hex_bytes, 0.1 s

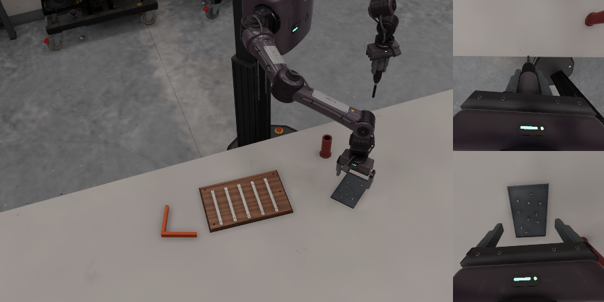R 373 1493 1157, 0 100 0, -83 0 56, 110. L 513 1298 1546, 0 100 0, -98 0 -21, 32. Base. Camera 2324, -5 75 66, 100 7 0

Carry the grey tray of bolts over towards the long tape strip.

8008088687FF7FE80E005800800800800800800FFF800800800
